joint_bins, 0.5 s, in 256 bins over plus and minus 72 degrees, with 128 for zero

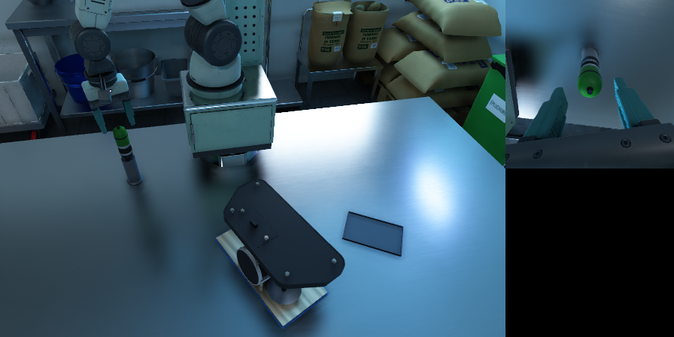R joints 68 16 -2 142 1 22 89, 96 -304 973, 0 0 -100, 33 -94 0, 62. Camera 883 -114 1517, -70 16 -69, 20 98 2

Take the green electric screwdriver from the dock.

129 145 129 129 131 110 126 168
